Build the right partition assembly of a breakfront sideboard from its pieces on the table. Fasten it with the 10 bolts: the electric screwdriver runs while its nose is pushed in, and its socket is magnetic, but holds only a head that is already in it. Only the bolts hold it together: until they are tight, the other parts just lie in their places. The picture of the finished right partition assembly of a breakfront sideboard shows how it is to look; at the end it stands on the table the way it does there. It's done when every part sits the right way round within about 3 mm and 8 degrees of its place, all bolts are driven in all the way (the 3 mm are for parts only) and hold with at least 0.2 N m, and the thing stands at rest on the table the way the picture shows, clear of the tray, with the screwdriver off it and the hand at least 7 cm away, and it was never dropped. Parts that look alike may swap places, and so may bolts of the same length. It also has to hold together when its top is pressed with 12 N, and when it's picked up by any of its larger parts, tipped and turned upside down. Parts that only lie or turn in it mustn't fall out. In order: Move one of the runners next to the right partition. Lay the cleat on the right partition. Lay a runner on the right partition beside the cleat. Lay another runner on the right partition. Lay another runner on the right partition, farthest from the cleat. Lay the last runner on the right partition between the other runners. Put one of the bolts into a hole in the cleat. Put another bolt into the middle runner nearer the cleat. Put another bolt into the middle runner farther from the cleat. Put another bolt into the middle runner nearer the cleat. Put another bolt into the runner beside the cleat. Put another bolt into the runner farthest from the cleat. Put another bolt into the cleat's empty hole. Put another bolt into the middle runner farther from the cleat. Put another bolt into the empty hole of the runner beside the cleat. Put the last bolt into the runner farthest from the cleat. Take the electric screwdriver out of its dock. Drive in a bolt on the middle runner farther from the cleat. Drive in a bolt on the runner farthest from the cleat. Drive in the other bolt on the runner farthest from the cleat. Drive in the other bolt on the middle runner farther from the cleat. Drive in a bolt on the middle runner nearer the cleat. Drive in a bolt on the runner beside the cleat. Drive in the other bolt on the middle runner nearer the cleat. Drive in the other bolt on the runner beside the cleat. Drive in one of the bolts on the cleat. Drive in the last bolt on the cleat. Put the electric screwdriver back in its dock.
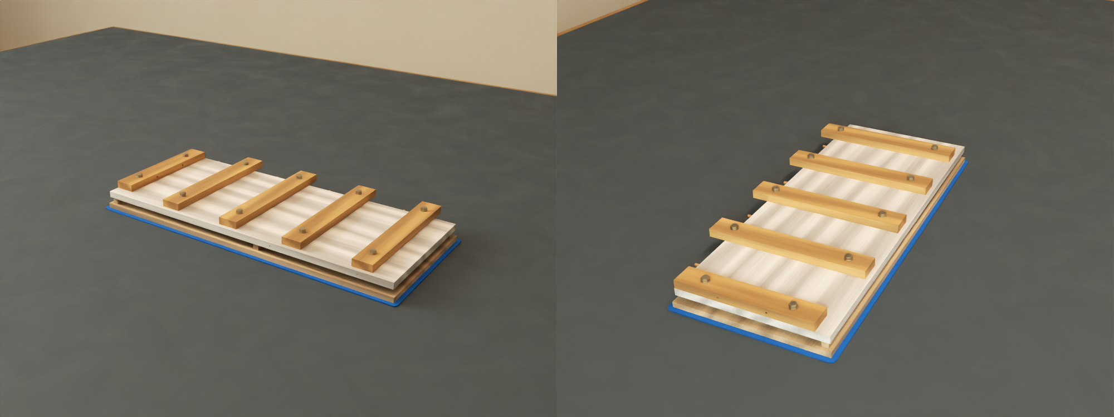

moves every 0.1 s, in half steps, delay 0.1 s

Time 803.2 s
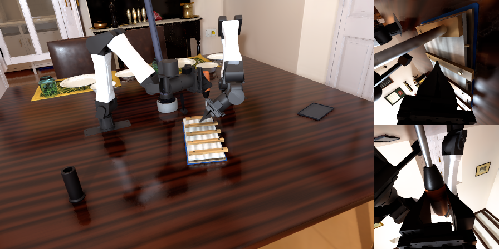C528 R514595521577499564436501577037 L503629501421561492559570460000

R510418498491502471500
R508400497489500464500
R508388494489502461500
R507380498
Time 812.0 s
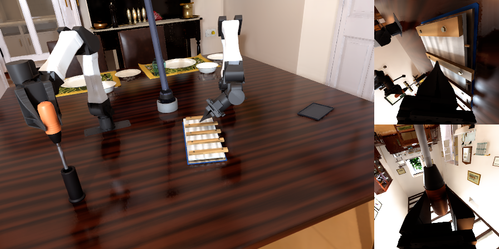C528 R411576401569500428572501569037 L503629501421561492558571460000

R504510498482496505500 L501494499499500499500
R504520498 L503472497499498501500
R504526498 L510454495499496499500
R503526497 L532448485498488487500
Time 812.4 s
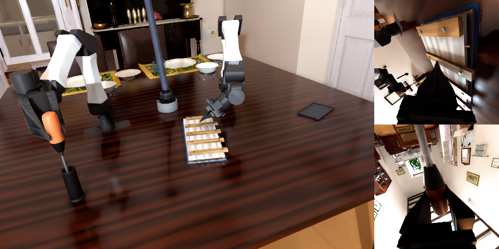C528 R411585401570500428572502570037 L503627501421561493558572461000

R504522496 L558458477497478473500
R504516496 L585472476501468463500
R503510497 L605480484505462459500
R504504496 L616480490506458457500
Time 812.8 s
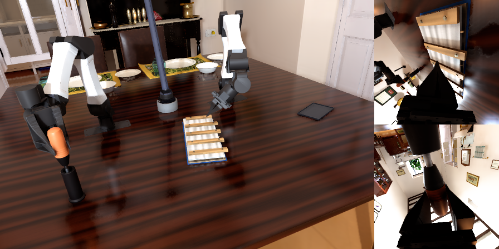C528 R411596401570500428572501570037 L515621498435574482575560472000

R504498496 L620474500507456456540
R504490496485498505500 L621468508507456456540
R503482497 L619466517509456457536
R501478496 L612466524509456460500
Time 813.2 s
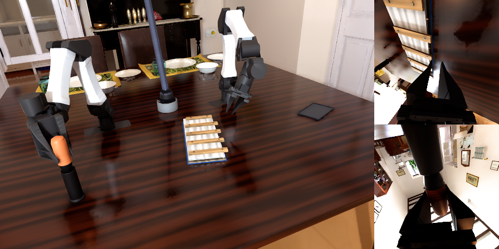C528 R412600401570500429571502570037 L538618498466590473594535499042

L601464531508458464500
L590462534507464468500
L577462533505468473500
L563466532504474477500
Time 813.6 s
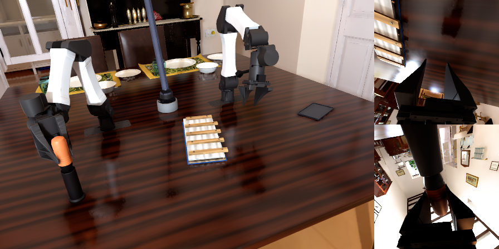C528 R412601401570500429571502570037 L556613504494596474596513525045

L550470525503478481500
L538474520500482484500
L528478517501486487500
hold
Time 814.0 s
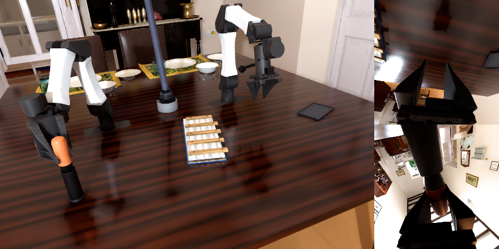C528 R412601401570500429571502570037 L565610509508597476593501537045

L509488505
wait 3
R503482497489498504500
R503492500496500502500
R501498501500500500500
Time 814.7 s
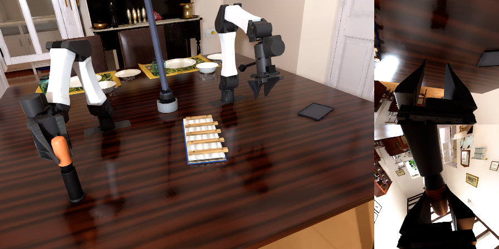C528 R412601401570501428572502570037 L565609509510597477592500538045

hold
R503496503499498501529
hold
hold
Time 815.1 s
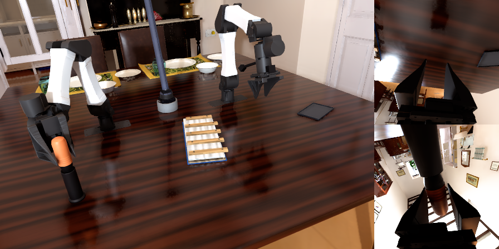C528 R411601401570501428572502570066 L565609509510597477592500538045

hold
R498494509
R488490519497498500500
R479488530
R470490537496498502500
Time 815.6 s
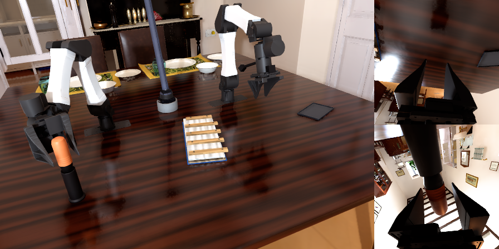C528 R410600403570501429571502570066 L565609509510597477592500538045

R466492539
R464494540
R467494540496500502500
R469494542
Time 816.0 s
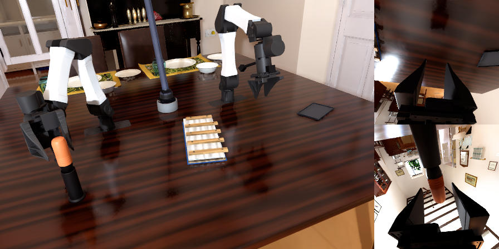C528 R403600410570501429571502570066 L565609509510597477592500538045

R474492536
R479492530
R487492523
hold
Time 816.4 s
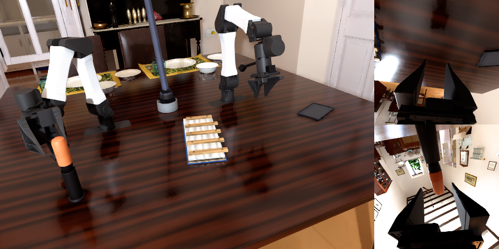C528 R398600415570501429571503570066 L565609509510597477592500538045

hold
R500494506
hold
hold
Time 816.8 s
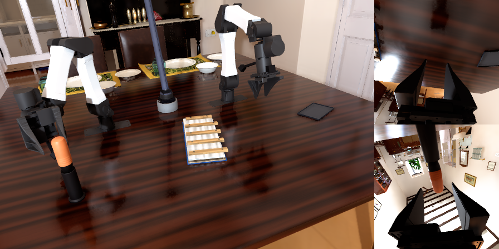C528 R398600416570500429571504570066 L565609509510597477592500538045

hold
hold
hold
hold
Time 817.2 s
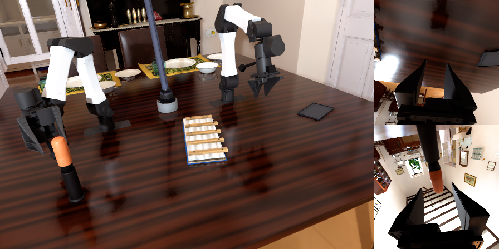C528 R398600416570500429571504570066 L565609509510597477592500538045

hold
hold
hold
hold
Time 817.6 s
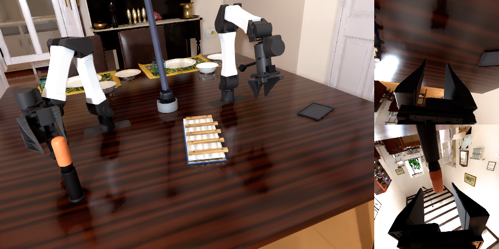C528 R398600416570500429571504570066 L565609509510597477592500538045

done
